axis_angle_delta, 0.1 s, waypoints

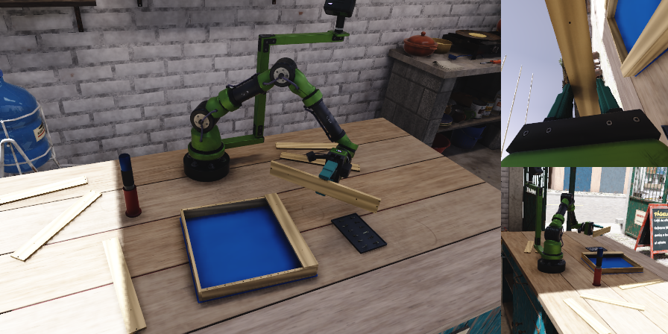R 432 203 181, 62 -79 -3, -4 1 -100, 44. Camera 1088 -319 751, -76 35 -55, 39 92 5

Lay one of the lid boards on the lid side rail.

position: -0.2 -1.5 -1.1; rotation: 0.74 0.52 -0.42 10.4; gripper: 3.4
